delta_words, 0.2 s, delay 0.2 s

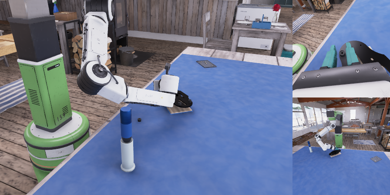R 75 492 1088, -11 45 88, 99 1 12, 28. Base. Camera 557, 0 46 89, 100 0 0

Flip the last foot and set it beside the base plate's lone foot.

R left 4 up 10 near 10 tipnear 5 cw 2 B500500500
